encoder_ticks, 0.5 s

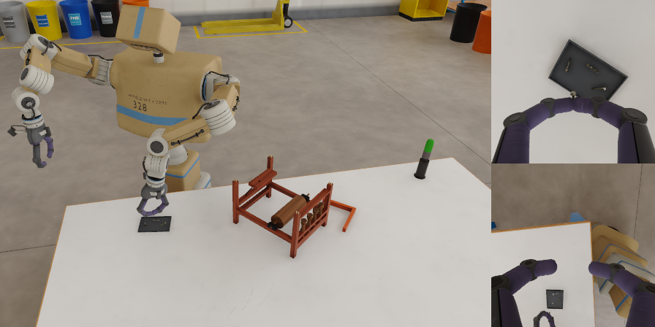R joints 129 12 -128 74 -72 43 -56, 470 -219 248, -1 0 -100, -93 -37 1, 35, tips 0 -27 130, 0 25 131. L joints 102 20 -116 96 -55 5 131, 424 133 65, 7 -19 -98, -80 57 -17, 0, tips 0 7 129, 0 -6 130. Torso joints 452. Base. Camera 1318 775 1006, -79 -26 -56, -31 95 1
3511,2180,587,2885,1224,2533,1415,35,0,-27,130,0,25,131,3208,2275,726,3139,1424,2109,3535,0,0,7,129,0,-6,130,452,0,0,2048

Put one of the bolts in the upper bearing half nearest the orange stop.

3510,2180,588,2884,1224,2532,1415,35,0,-27,130,0,25,131,3211,2505,802,3297,1523,2089,3608,0,0,4,128,0,-2,128,452,0,0,2048
